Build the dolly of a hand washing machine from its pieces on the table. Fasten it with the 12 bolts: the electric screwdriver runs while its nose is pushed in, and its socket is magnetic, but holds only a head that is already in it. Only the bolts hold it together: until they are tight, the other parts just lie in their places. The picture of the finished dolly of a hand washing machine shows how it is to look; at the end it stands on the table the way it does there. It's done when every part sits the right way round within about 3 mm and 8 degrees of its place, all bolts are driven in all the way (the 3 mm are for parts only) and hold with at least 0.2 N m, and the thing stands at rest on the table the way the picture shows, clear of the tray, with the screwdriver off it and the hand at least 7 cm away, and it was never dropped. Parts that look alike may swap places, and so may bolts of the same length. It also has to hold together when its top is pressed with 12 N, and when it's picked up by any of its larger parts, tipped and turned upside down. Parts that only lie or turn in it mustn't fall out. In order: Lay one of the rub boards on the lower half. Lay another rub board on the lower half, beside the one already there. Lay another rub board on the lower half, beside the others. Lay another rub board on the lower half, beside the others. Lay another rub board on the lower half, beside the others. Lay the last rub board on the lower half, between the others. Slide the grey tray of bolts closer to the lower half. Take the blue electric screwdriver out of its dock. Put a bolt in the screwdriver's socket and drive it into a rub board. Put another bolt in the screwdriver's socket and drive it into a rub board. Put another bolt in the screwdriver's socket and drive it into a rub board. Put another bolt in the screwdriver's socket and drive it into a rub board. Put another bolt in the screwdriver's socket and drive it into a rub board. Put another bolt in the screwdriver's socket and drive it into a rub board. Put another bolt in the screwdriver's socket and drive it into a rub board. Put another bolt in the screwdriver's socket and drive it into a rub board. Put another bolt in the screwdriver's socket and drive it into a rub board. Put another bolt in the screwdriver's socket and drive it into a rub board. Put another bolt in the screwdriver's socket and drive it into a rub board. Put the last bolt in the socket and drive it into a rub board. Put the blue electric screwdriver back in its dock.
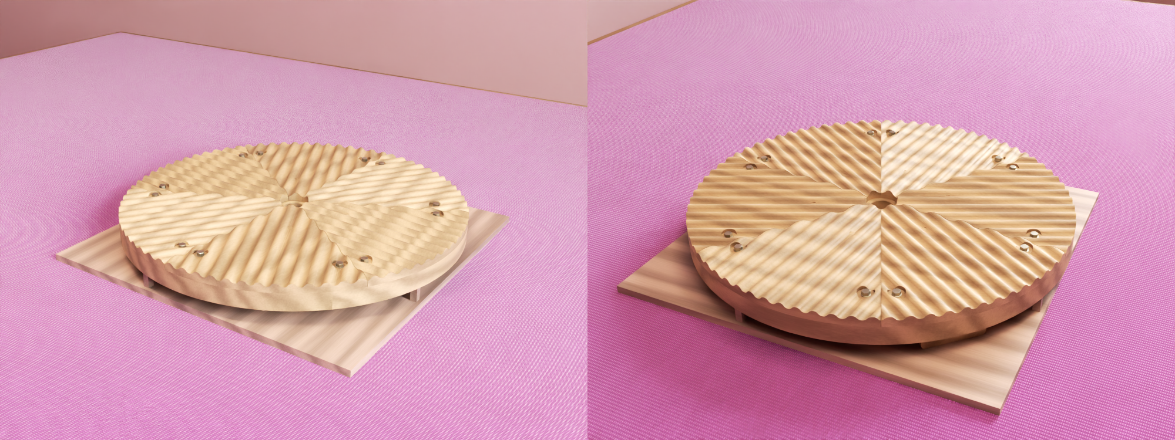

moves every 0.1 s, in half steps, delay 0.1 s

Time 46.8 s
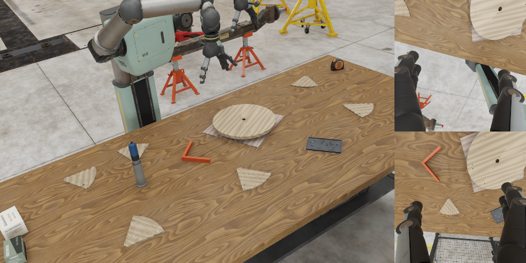C532 R500666623500600501574500568126t500424645i523574647m500574647r477602629e425592625 L541651723499600500427500432126t500576645i523426647m500426647r477398629e501575788

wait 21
L497500504500498500500
L501506506498494501500
L502512508496490502500
L503518510495486503500
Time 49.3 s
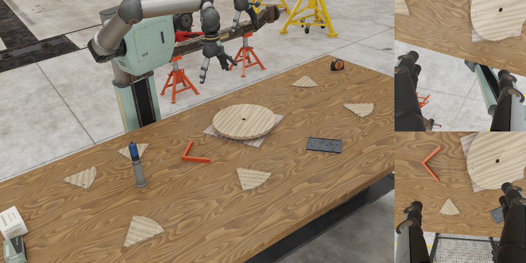C532 R500666623500600501574500568126t500424645i523574647m500574647r477603629e425592625 L541652723499600499429499430126t500576645i523426647m500426647r477398629e501576789

L505524513495484503500e512518518
L505528513494480506500
L505534513492476507500
L503542514493474508500e522534527
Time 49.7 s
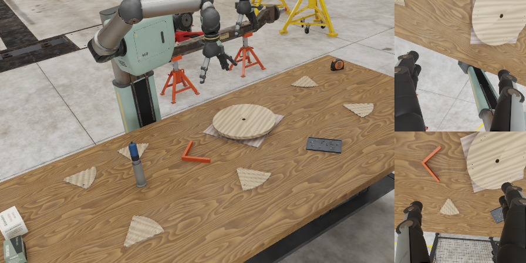C532 R500666623500600501574500568126t500424645i523574647m500574647r477603629e425592625 L543658726495600494439493421126t500576645i523426647m500426647r477398629e504580794

L502550512492472511500
L499554510491470512500
L494560506491468512500e526552531
L489568501493466515500
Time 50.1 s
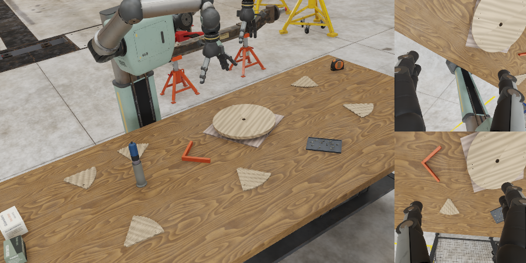C532 R500666623500600501574500568126t500424645i523574647m500574647r477603629e425592625 L544670728489598486459483410126t500576645i523426647m500426647r477398629e510590801

L484572495492464518500
L475576488491464521500
L466580480493464524500
L459580470494464526500
